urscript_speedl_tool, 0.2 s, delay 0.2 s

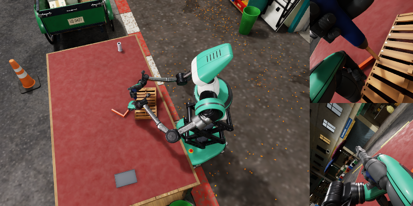R -171 1348 982, 19 -8 -98, -98 -5 -18, 0, tips 66 95 80, 21 46 82, 5 41 79, -12 38 73, -29 45 75. L -192 1517 975, 0 100 0, 82 0 -57, 0, tips 21 -44 80, 17 -47 124, 6 -43 74, -9 -40 66, -23 -39 60. Base. Camera 1579, -1 83 56, 100 2 0

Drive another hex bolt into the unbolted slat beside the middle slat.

speedl(in_tool([0.000, 0.000, 0.000, 0.00, 0.00, 0.00]), a=5) # right
rq_move(255) # right
set_thumb([0.000, 0.000, 0.000]) # right
set_index([0.000, 0.000, 0.000]) # right
set_middle([0.000, 0.000, 0.000]) # right
set_ring([0.000, 0.000, 0.000]) # right
set_little([0.000, 0.000, 0.000]) # right
speedl(in_tool([0.000, 0.000, 0.000, 0.00, 0.00, 0.00]), a=5) # left
rq_move(255) # left
set_thumb([0.000, 0.000, 0.000]) # left
set_index([0.000, 0.000, 0.000]) # left
set_middle([0.000, 0.000, 0.000]) # left
set_ring([0.000, 0.000, 0.000]) # left
set_little([0.000, 0.000, 0.000]) # left
set_base([0.000, 0.000, 0.00])
